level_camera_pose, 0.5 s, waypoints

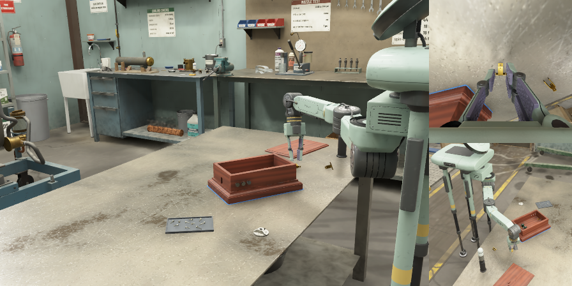R 338 553 1719, 1 97 -25, 100 1 6, 22. Base. Camera 1359, -1 27 96, 100 3 0
R584638680501597475600501506022 B500500500

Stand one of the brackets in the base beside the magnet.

R584643679502597476600500507022
